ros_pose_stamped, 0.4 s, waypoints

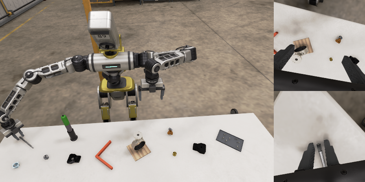R 344 -654 12, 0 0 -100, -81 58 0, 23. L 359 230 315, 0 -1 -100, 0 100 -1, 110. Base. Camera 1020 127 944, -76 3 -65, 6 100 -3
right_pose: {position: {x: 0.3436, y: -0.6543, z: 0.0120}, orientation: {x: 0.458, y: -0.889, z: 0.000, w: 0.000}}
right_gripper: {position: 0.0229}
left_pose: {position: {x: 0.3595, y: 0.2295, z: 0.3150}, orientation: {x: 0.002, y: 1.000, z: -0.003, w: 0.000}}
left_gripper: {position: 0.1100}
base: {forward: 0.0000, left: 0.0000, turn_left: 0.000}

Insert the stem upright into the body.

right_pose: {position: {x: 0.3428, y: -0.6548, z: 0.0115}, orientation: {x: 0.458, y: -0.889, z: 0.001, w: 0.002}}
right_gripper: {position: 0.0000}
left_pose: {position: {x: 0.3602, y: 0.2286, z: 0.3153}, orientation: {x: 0.002, y: 1.000, z: -0.003, w: 0.000}}
